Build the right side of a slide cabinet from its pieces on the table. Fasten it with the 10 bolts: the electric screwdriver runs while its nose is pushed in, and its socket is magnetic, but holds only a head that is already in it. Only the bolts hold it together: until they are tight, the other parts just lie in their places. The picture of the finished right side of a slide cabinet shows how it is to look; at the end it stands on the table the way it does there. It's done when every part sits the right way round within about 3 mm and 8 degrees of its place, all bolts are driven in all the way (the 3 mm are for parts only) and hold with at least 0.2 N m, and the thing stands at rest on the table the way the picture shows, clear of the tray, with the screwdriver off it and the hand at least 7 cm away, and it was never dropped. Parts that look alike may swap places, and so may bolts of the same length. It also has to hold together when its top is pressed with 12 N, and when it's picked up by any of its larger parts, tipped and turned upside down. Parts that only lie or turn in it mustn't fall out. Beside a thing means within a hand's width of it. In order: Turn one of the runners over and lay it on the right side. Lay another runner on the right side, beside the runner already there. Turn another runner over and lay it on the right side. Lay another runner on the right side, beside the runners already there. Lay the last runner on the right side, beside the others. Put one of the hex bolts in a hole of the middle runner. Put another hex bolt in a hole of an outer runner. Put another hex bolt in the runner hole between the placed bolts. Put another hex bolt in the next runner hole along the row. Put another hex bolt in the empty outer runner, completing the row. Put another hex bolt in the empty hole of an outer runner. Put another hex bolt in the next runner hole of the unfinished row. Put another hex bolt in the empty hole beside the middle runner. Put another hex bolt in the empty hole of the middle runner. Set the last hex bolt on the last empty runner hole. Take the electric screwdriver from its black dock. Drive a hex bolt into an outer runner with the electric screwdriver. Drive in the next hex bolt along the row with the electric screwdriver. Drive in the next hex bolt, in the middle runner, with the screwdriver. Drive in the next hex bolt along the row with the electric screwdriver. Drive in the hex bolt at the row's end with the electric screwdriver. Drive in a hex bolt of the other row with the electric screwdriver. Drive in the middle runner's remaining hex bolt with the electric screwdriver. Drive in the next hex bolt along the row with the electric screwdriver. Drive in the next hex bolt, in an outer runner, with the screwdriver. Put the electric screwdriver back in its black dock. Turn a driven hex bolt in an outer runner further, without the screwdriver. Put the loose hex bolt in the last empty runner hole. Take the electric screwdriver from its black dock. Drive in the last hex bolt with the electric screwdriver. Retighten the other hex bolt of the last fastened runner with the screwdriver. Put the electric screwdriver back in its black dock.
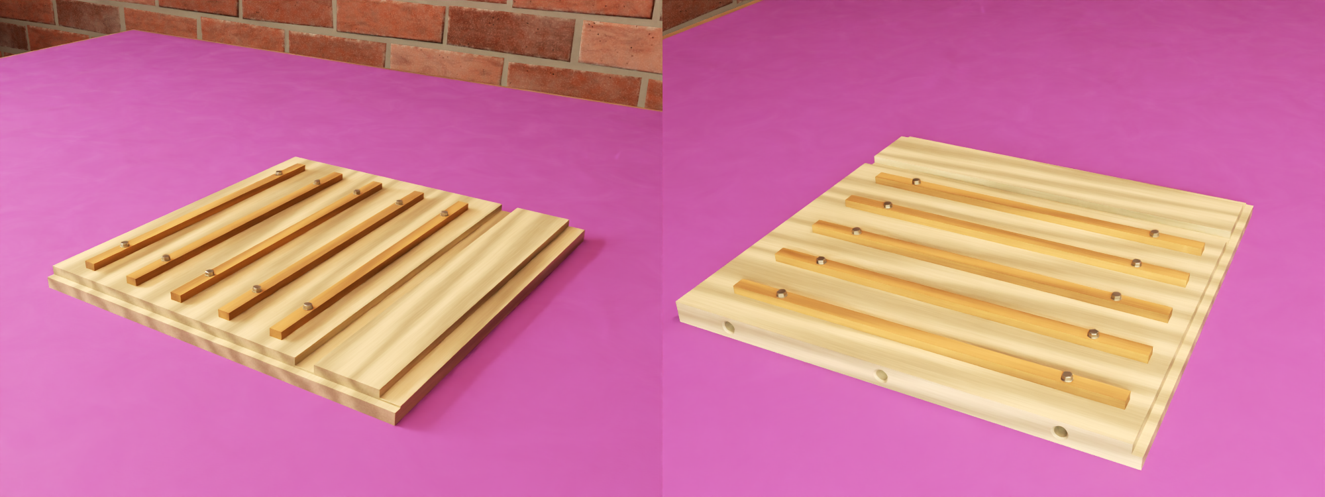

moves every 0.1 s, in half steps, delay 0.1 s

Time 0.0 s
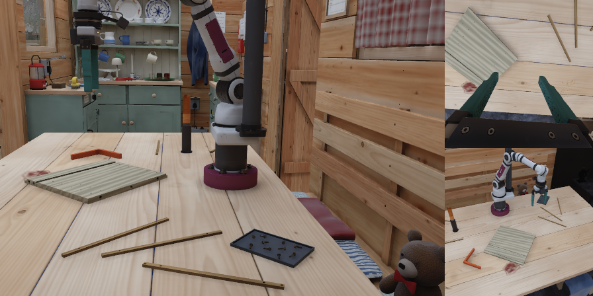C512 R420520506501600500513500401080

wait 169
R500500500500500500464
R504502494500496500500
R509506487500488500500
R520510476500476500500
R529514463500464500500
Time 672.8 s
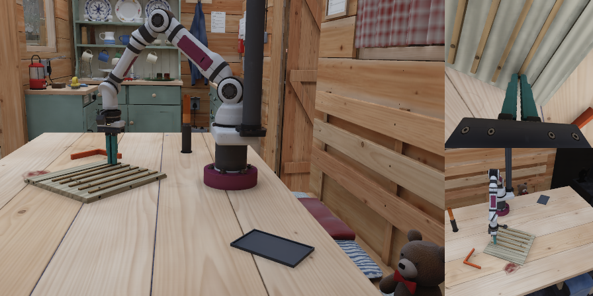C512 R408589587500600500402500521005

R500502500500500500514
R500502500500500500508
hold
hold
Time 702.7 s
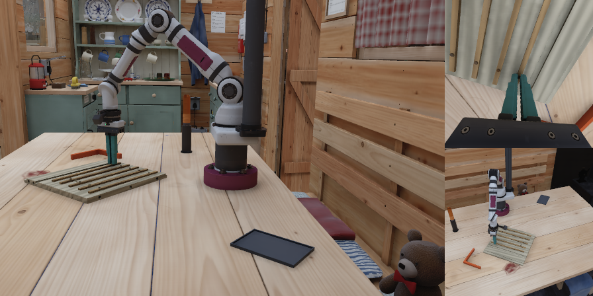C512 R408589587500600499405500533005

R500502500500494500500
R500502500500494500500
R500500500500496500500
hold
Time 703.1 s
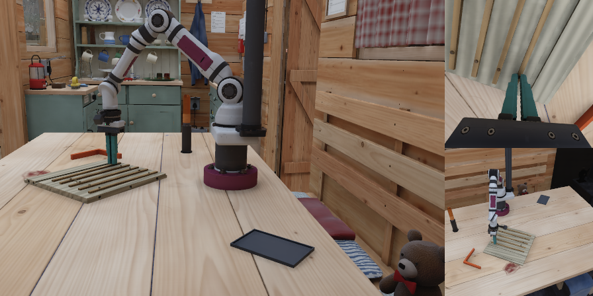C512 R408589587500600499404500529005

hold
hold
hold
R500500500500500500514
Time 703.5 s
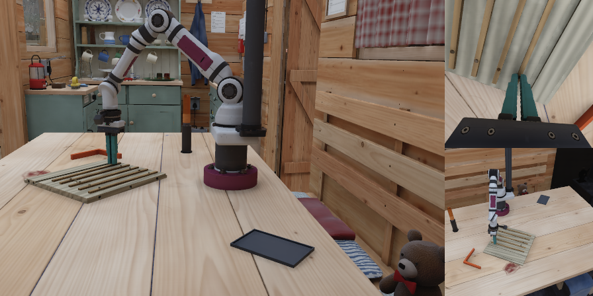C512 R408589587500600499404500529005

R500500500500500500506
hold
hold
R500500500500504500500
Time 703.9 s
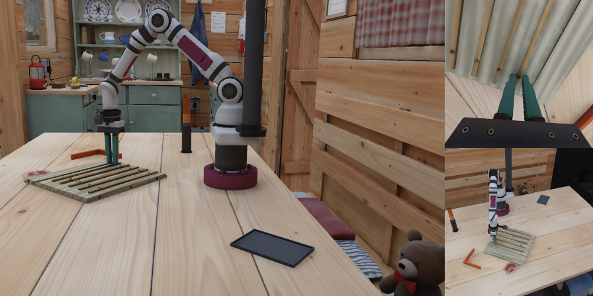C512 R408589587500600499404500529011

R500500500500514500500
R500500500500522500500
R500500500500524500500
R500500500500522500500
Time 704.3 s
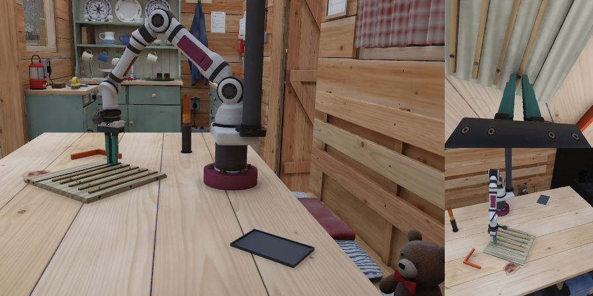C512 R408589587500600499407500537011

R500500500500520500500
R500500500500514500500
R500500500500508500500
hold
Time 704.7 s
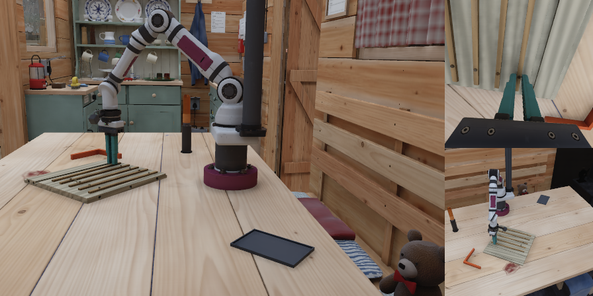C512 R408589587500600499413500550011

hold
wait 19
R500500500500498500503
R500500500500488500500
R500500500500476500500
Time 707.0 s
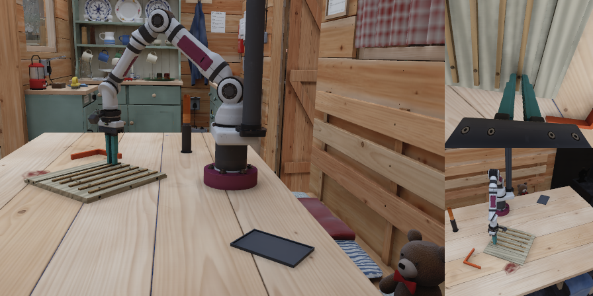C512 R408589587500600499413500549014

R500500500500478500496
hold
hold
R500500500500500500490
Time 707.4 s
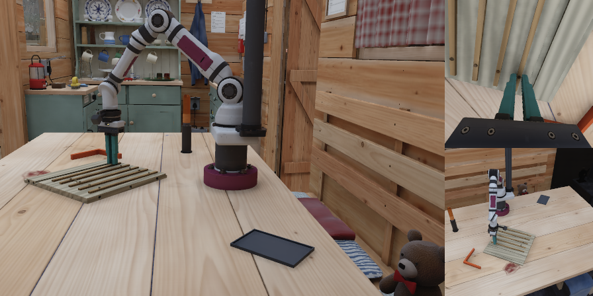C512 R408589587500600499408500539010

hold
hold
R498500501500494500500
R498500501500484500500
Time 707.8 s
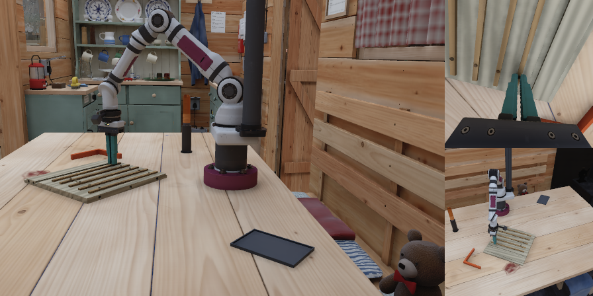C512 R408589587500600499408500539005

R498500501500478500500
R498500501500478500500
R498500501501484502500
hold
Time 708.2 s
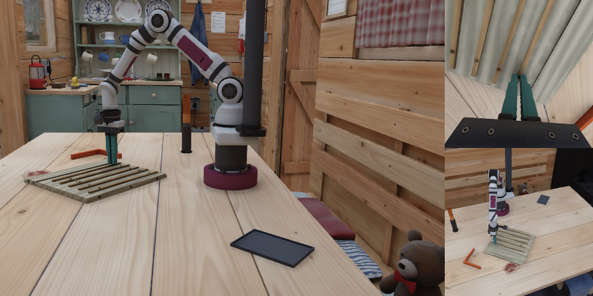C512 R408589587501600499404501527005

hold
R498500501500500500500
hold
hold
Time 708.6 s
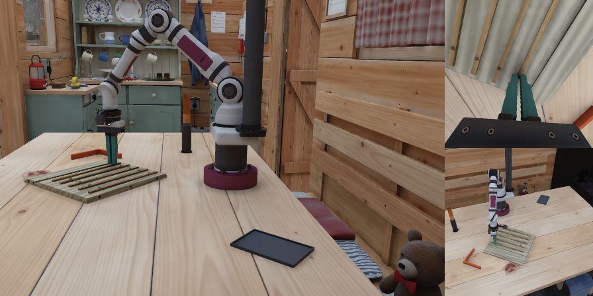C512 R408589587500600499403500524005

R498500501500500500514
R498500501500500500506
R500500500
hold
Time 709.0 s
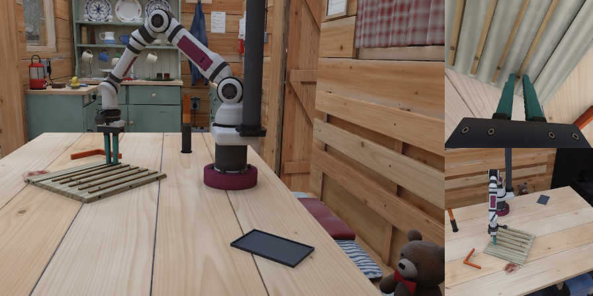C512 R408589587500600499403501524019

hold
hold
R500500500500506500500
R500500500500518500500
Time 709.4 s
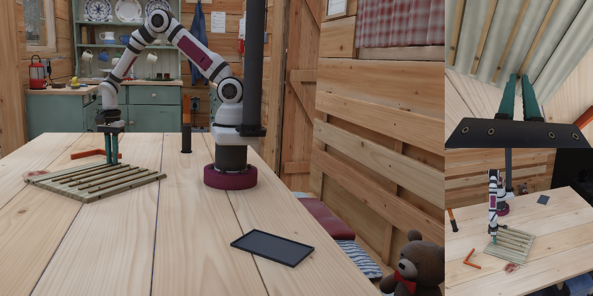C512 R408589587500600499403500524011

R500500500500526500500
R500500500500528500500
R502500499500526500500
R502500499500520500500
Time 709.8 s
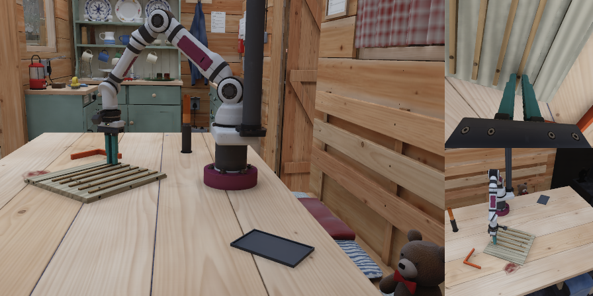C512 R408589587500600499408500539011

R500500500500514500500
hold
hold
hold
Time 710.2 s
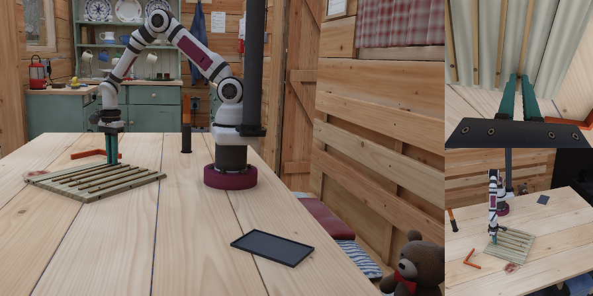C512 R408589587500600499413500549011

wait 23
R500498500500502500503
R500498500500506500500
R500498500500508500500
R500500500500506500497
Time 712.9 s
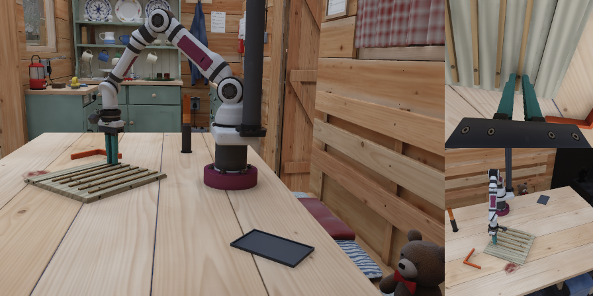C512 R408589587500600499414500551014

hold
hold
R500500500500500500487
hold
